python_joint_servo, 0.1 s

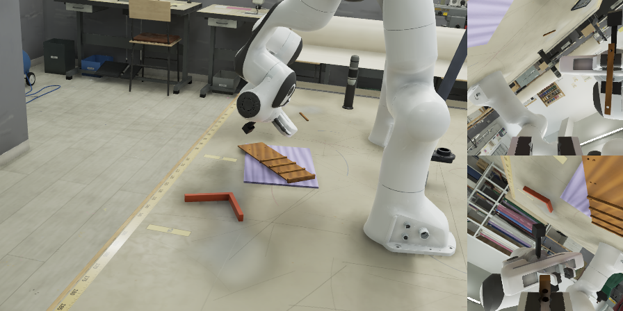R joints 1 13 10 139 88 64 -5, 504 -117 182, 0 93 -36, -81 -21 -54, 7. L joints -11 15 36 142 92 60 -13, 429 20 183, -15 -95 -29, 73 -30 61, 20. Camera 202 1715 701, 19 -91 -37, -97 -23 7
right.servo_j([0.024, 0.225, 0.171, 2.419, 1.531, 1.124, -0.081])
right.gripper.move(0.007)
left.servo_j([-0.188, 0.258, 0.621, 2.473, 1.613, 1.053, -0.228])
left.gripper.move(0.020)

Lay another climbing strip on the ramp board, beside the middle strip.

right.servo_j([0.004, 0.316, 0.209, 2.431, 1.688, 1.310, -0.361])
right.gripper.move(0.000)
left.servo_j([-0.255, 0.357, 0.637, 2.456, 1.763, 1.183, -0.458])
